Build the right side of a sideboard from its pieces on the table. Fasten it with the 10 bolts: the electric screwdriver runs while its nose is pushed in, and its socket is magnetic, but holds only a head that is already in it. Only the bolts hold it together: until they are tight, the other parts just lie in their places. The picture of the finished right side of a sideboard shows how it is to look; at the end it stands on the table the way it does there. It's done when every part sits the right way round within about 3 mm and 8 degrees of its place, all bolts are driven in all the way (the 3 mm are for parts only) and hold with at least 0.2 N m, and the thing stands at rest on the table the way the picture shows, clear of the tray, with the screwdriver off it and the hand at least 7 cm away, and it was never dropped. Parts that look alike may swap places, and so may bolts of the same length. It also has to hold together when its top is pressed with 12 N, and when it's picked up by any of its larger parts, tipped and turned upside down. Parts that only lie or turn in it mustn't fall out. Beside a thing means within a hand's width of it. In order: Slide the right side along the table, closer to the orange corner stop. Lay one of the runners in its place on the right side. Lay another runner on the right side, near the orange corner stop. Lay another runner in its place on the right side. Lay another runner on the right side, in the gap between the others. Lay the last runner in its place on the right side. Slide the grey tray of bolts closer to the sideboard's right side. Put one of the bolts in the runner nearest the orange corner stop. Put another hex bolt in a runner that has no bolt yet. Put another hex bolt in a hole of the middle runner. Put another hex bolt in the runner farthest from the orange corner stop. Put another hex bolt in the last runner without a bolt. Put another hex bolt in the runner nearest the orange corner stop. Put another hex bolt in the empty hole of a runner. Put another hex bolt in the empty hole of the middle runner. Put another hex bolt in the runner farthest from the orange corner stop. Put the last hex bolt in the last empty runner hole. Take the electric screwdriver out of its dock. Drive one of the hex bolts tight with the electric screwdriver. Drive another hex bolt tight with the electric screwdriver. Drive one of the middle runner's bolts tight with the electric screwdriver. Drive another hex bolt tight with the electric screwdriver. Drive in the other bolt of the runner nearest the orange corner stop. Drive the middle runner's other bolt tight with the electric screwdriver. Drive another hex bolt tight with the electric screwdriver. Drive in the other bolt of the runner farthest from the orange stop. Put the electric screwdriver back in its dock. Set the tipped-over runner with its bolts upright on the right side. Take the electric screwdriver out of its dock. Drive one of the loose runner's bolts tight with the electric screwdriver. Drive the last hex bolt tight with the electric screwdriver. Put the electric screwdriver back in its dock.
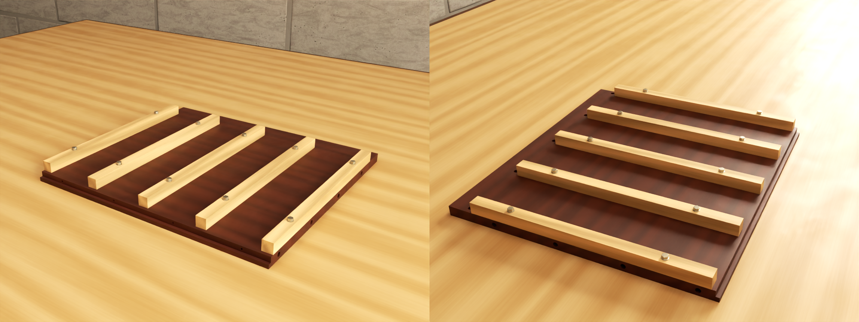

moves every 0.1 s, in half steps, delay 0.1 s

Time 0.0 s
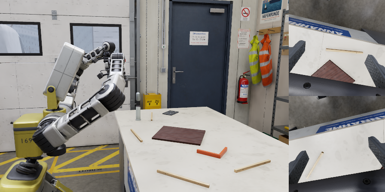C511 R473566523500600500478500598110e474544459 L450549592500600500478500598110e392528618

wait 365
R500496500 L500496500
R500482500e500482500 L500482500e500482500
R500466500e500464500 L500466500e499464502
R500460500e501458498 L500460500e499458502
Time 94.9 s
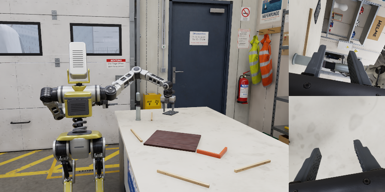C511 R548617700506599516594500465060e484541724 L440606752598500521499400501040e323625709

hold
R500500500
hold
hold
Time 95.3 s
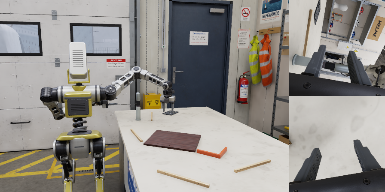C511 R548617700506599516594500465060e484541724 L439606752598500521499400500040e323625709

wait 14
R499500502
R497500510500498500500
R491502521
R484502539497496500500
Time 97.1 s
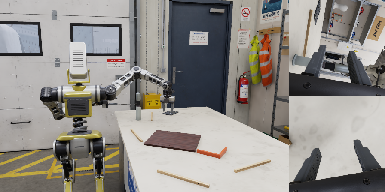C511 R547617701506599516594500465060e483541725 L439606752598500521499400501040e323625709

R477500556494492501503
R469500573494490501500
R464502582496490502500e451498535
R465504585496490502500
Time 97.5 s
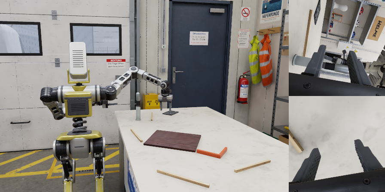C511 R542618713505599513596499471063e475542731 L439606752598500522499400500040e323625709

R465506585494488501504
R463506583494488501500e452510528
R463504583494490501500
R465502585496490502500
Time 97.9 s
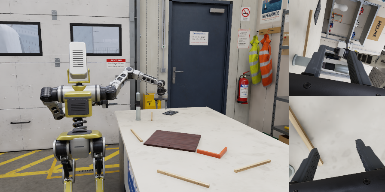C511 R534619732503600509598499479067e464543738 L439606752598500522500400501040e323625709

R465504585495488503503e466514519
R466504583493488502500
R466504583494490501500
R465504585496490502500e475520515
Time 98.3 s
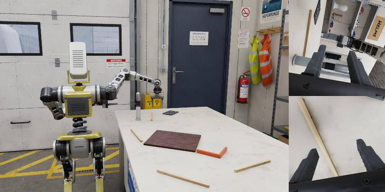C511 R527619751501600505599499488070e456547743 L439606752598500521499400500040e323625709

R465504585496490502504
R468504574497490500500
R472504563497492500500e492514507
R482500545497494500500
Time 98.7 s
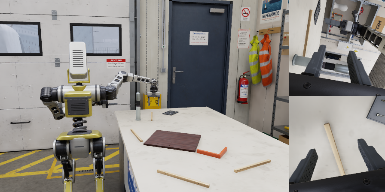C511 R519621769500600501600500495074e451552747 L439606752598500522499400501040e323625709

R489500527
R494502513500498500500
hold
hold
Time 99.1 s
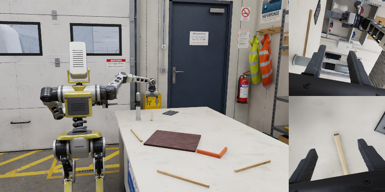C511 R516621776501600499600499498074e451554747 L439606752598500522499400501040e323625709

hold
R500498500
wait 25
R500502497
R500508490
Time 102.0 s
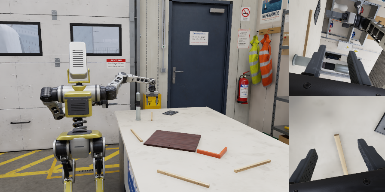C511 R516621776500600499600500498074e451554747 L439606752598500521499400501040e323625709

R500516477
R499524463
R499530453500500500485
R499536445e494494498
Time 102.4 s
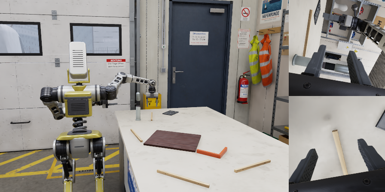C511 R516624771500600500600500498074e449554748 L439606752598500521499400501040e323625709

R498540442500500500485
R499540450
R499540463499498502489
R500536474
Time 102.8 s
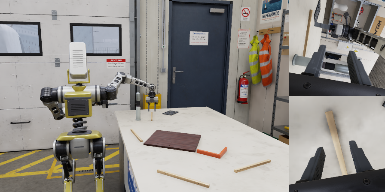C511 R516632759500600500600500498045e448554748 L439606752598500521499400500040e323625709

R500528484500500500500
R498520493
R500512497
hold
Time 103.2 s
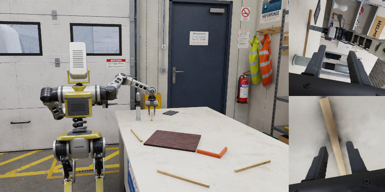C511 R515639756500600500600500499034e449556748 L439606752598500521499400500040e323625709

hold
R499500502500500500466
hold
hold
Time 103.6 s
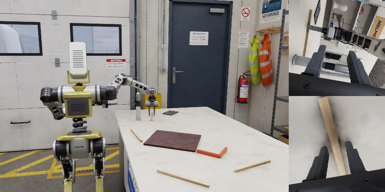C511 R515640755500600500600500499032e449557748 L439606752598500521499400501040e323625709

hold
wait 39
R500496500
R500490500
R500482500
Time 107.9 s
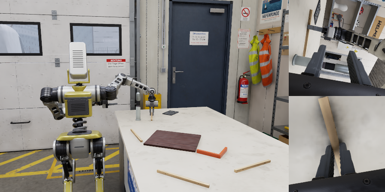C511 R515640756500600500600500499012e449557748 L439606752598500521499400501040e323625709

R501472498e498480496
R501462498
R500454500
R500452500
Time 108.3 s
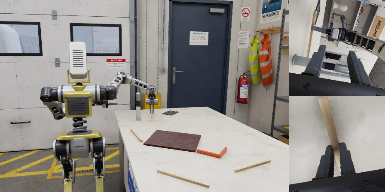C511 R516634755500600500600500499012e448553748 L439606752598500521499400500040e323625709

R500456500
R500466500
R500476500e498484493
R500486500
